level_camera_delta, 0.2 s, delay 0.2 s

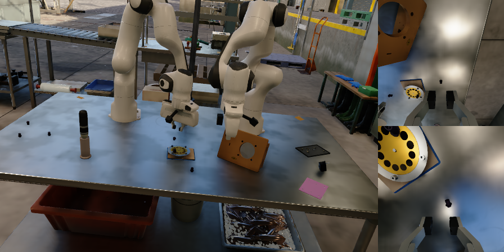R -4 622 1377, -5 100 -6, -87 -2 49, 26. L 201 510 1098, 1 100 0, -6 0 -100, 16. Camera 1460, 3 40 91, 100 -9 0

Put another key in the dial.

R490541503497463499500 L500500500
